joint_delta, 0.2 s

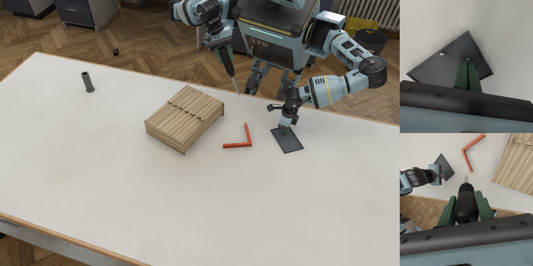R joints 136 22 -72 85 111 -91 45, 516 -18 347, 1 42 -91, 41 -83 -38, 36. L joints 135 53 -124 117 87 -66 156, 451 272 15, 0 0 -100, -100 -8 0, 2. Torso joints 343. Base. Camera 1453 501 1107, -54 -38 -75, -56 83 -2

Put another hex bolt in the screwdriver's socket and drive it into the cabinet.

R500501501500501500500464 L503501501502502497500498 B500500500
